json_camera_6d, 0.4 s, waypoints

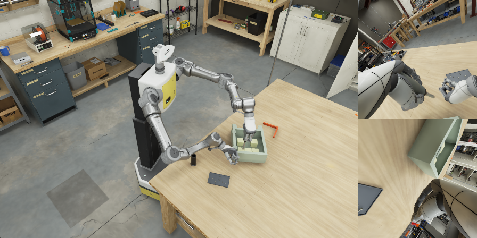R 389 313 1749, 34 87 -36, 80 -7 59, 0, tips 19 45 121, 20 56 123, 7 48 69, -11 46 61. L 440 121 1660, 3 70 72, -13 -71 69, 22, tips 15 -31 133, 26 -69 134, 7 -69 134, -11 -46 61. Base. Camera 1554, -1 -74 -68
{"right": {"position": [0.389, 0.313, 1.749], "rotation": [-0.488, 0.487, 0.725, 0.804, -0.072, 0.590], "gripper": 0.000, "thumb": [0.019, 0.045, 0.121], "index": [0.020, 0.056, 0.123], "middle": [0.007, 0.048, 0.069], "ring": [-0.011, 0.046, 0.061]}, "left": {"position": [0.440, 0.121, 1.660], "rotation": [-0.991, 0.114, -0.066, -0.128, -0.708, 0.694], "gripper": 0.022, "thumb": [0.015, -0.031, 0.133], "index": [0.026, -0.069, 0.134], "middle": [0.007, -0.069, 0.134], "ring": [-0.011, -0.046, 0.061]}, "base": [0.000, 0.000, 0.000]}

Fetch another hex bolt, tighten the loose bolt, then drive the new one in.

{"right": {"position": [0.402, 0.247, 1.789], "rotation": [-0.152, 0.553, 0.819, 0.831, -0.378, 0.409], "gripper": 0.000, "thumb": [0.021, 0.048, 0.120], "index": [0.020, 0.052, 0.120], "middle": [0.007, 0.048, 0.069], "ring": [-0.011, 0.045, 0.062]}, "left": {"position": [0.389, 0.134, 1.650], "rotation": [-0.998, 0.045, 0.033, -0.010, -0.720, 0.694], "gripper": 0.007, "thumb": [0.008, -0.066, 0.118], "index": [0.023, -0.053, 0.129], "middle": [0.006, -0.055, 0.127], "ring": [-0.011, -0.046, 0.061]}, "base": [0.000, 0.000, 0.000]}
